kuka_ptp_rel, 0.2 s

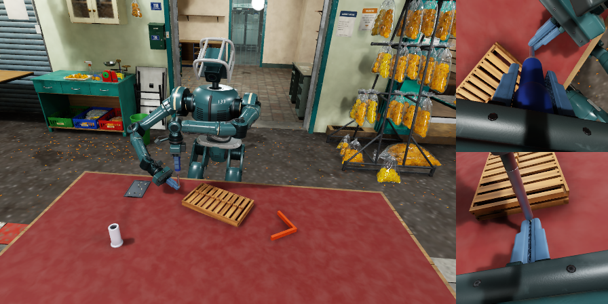R joints 39 49 -64 94 -58 35 -75, 469 -85 804, 21 89 -41, 97 -23 0, 1. L joints 89 -1 -84 71 -93 96 -2, 472 -74 944, 0 0 -100, -96 -28 0, 36. Torso joints 350. Base. Camera 1544 399 1625, -87 -18 -47, -22 98 3

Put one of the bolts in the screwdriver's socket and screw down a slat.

R: GRIP(0.0)
L: PTP_REL {A1 0.00, A2 -0.06, A3 -0.03, A4 -0.03, A5 -0.12, A6 0.07, A7 8.19}
L: GRIP(0.0)
